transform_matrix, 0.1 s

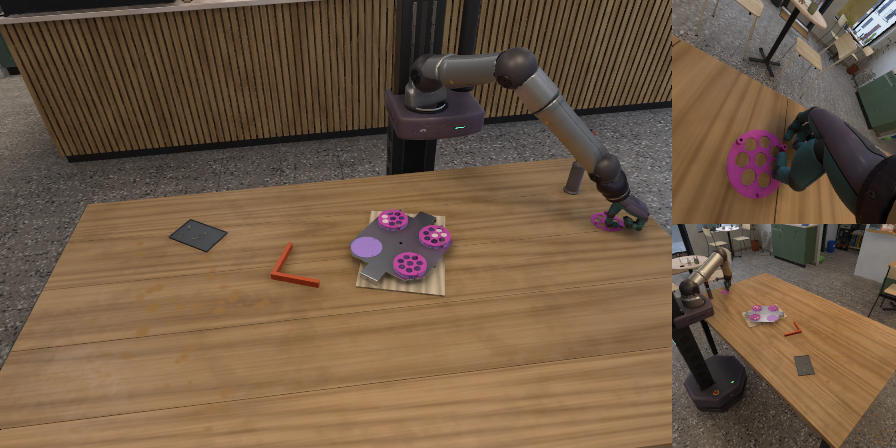R 505 474 -2, 0 0 -100, 23 97 0, 10, tips 17 29 106, 18 64 108, 6 43 74, -10 40 66, -21 39 59. Base. Camera 1454 -401 877, -78 5 -62, 10 99 -4
matrix: -0.973 0.229 0.001 0.505 0.229 0.973 -0.002 0.474 -0.001 -0.002 -1.000 -0.002; gripper: 0.010; thumb: 0.017 0.029 0.106; index: 0.018 0.064 0.108; middle: 0.006 0.043 0.074; ring: -0.010 0.040 0.066; little: -0.021 0.039 0.059
base: 0.000 0.000 0.000

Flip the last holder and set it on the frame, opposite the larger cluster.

matrix: -0.973 0.230 0.000 0.504 0.230 0.973 -0.002 0.474 0.000 -0.001 -1.000 -0.002; gripper: 0.004; thumb: 0.017 0.034 0.106; index: 0.019 0.059 0.108; ring: -0.010 0.041 0.065
